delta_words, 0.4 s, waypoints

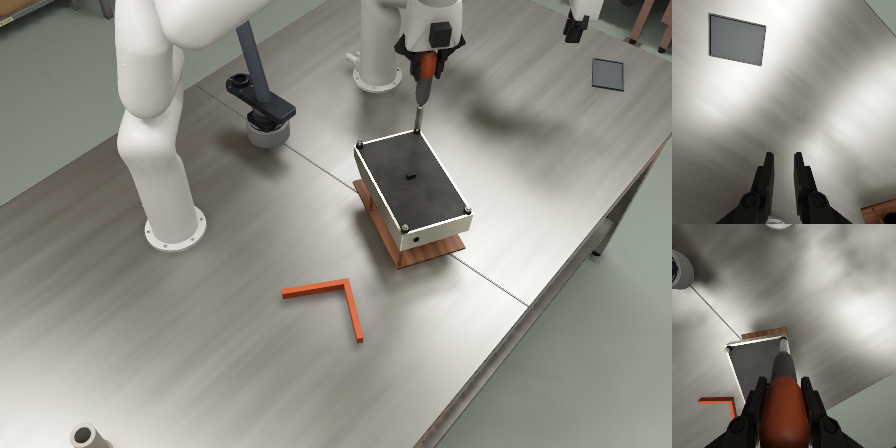R 176 776 997, 0 100 0, 98 0 18, 34. L 538 865 1242, 0 100 0, -7 0 -100, 20. Camera 1065, 0 79 62, 100 0 0

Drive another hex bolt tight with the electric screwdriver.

R left 1 down 9 near 1 tipaway 0 close 34 L right 0
